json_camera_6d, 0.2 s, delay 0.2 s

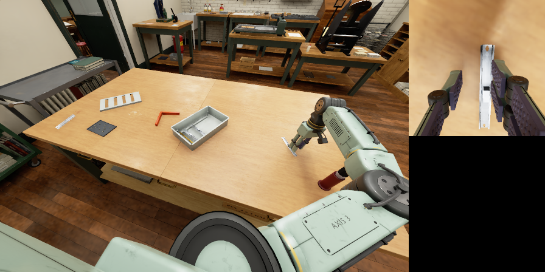R 481 54 704, 0 68 73, -99 9 -9, 34. Base. Head 17 47. Camera 1350, 0 -68 -73
{"arm": {"position": [0.481, 0.054, 0.704], "rotation": [0.126, 0.727, -0.675, -0.992, 0.092, -0.086], "gripper": 0.034}, "base": [0.000, 0.000, 0.000], "head": [0.298, 0.822]}

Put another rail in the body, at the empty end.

{"arm": {"position": [0.469, 0.051, 0.699], "rotation": [0.126, 0.727, -0.675, -0.992, 0.091, -0.086], "gripper": 0.034}, "base": [0.000, 0.000, 0.000], "head": [0.298, 0.822]}
